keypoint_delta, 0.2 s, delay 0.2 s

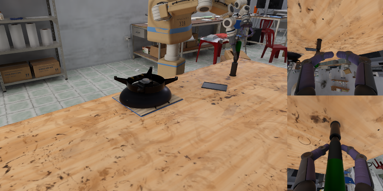R 633 402 1455, 31 94 -12, 39 -1 92, 26, tips 0 -22 146, 0 21 146. L 800 320 1702, -4 77 -64, 100 0 -6, 5, tips 0 11 130, 0 -11 130. Base. Camera 542, 0 43 90, 100 0 0

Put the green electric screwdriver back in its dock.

R499507499507500514495500487t500528487i500461479 L500500500505500500496500500t500500500i500500500
